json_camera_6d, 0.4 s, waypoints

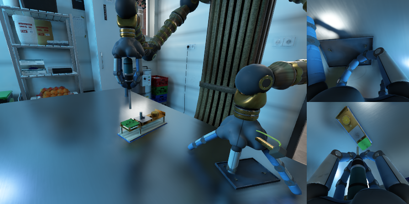R -103 -81 608, -2 95 31, -60 24 -76, 24, tips 0 -21 178, 20 1 178, -2 23 178, -23 -1 178. L 255 211 452, -1 95 32, -62 24 -75, 0, tips 0 10 163, 143 0 160, 0 -10 163, -143 0 160. Base. Camera 345, 1 -95 -32
{"right": {"position": [-0.103, -0.081, 0.608], "rotation": [0.799, 0.198, -0.568, -0.601, 0.239, -0.762], "gripper": 0.024, "thumb": [0.000, -0.021, 0.178], "index": [0.020, 0.001, 0.178], "middle": [-0.002, 0.023, 0.178], "ring": [-0.023, -0.001, 0.178]}, "left": {"position": [0.255, 0.211, 0.452], "rotation": [0.788, 0.200, -0.582, -0.615, 0.244, -0.750], "gripper": 0.000, "thumb": [0.000, 0.010, 0.163], "index": [0.143, 0.000, 0.160], "middle": [0.000, -0.010, 0.163], "ring": [-0.143, 0.000, 0.160]}, "base": [0.000, 0.000, 0.000]}

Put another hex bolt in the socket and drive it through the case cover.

{"right": {"position": [-0.103, -0.082, 0.607], "rotation": [0.799, 0.199, -0.568, -0.601, 0.239, -0.763], "gripper": 0.009, "thumb": [0.001, 0.008, 0.159], "index": [-0.018, 0.001, 0.149], "middle": [-0.001, -0.015, 0.150], "ring": [0.016, 0.001, 0.150]}, "left": {"position": [0.255, 0.206, 0.451], "rotation": [0.788, 0.200, -0.582, -0.615, 0.243, -0.750], "gripper": 0.000, "thumb": [0.000, 0.009, 0.162], "index": [0.141, 0.000, 0.161], "middle": [0.000, -0.008, 0.162], "ring": [-0.141, 0.000, 0.162]}, "base": [0.000, 0.000, 0.000]}
